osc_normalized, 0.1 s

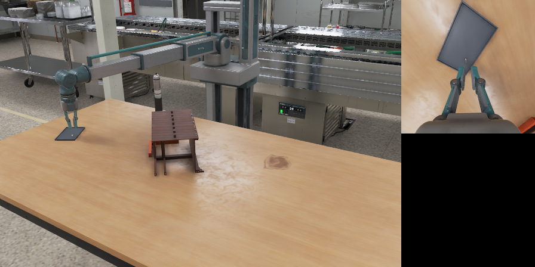R 1041 -186 66, -5 -9 -99, -88 47 0, 13. Base. Camera 2160 1266 763, -76 -50 -40, -54 84 -3

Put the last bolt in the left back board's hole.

[0.002, -0.002, -0.004, 0.000, 0.000, 0.000, 0.74, 0.000, 0.000, 0.000]
